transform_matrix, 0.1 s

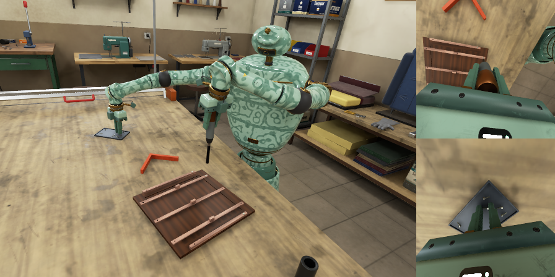R 469 -633 18, 0 0 -100, 28 96 0, 14. L 560 -71 240, -10 -19 -98, -90 44 0, 30. Base. Camera 1309 275 598, -81 -38 -45, -46 89 8
right matrix: -0.961 0.277 0.001 0.469 0.277 0.961 0.003 -0.633 -0.001 0.003 -1.000 0.018; gripper: 0.014
left matrix: -0.427 -0.899 -0.095 0.560 -0.879 0.437 -0.190 -0.071 0.213 0.002 -0.977 0.240; gripper: 0.030
base: 0.000 0.000 0.000

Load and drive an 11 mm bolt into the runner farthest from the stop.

right matrix: -0.961 0.278 0.003 0.470 0.278 0.961 0.001 -0.636 -0.003 0.002 -1.000 0.017; gripper: 0.012
left matrix: -0.427 -0.899 -0.095 0.560 -0.879 0.437 -0.190 -0.070 0.212 0.002 -0.977 0.241; gripper: 0.000
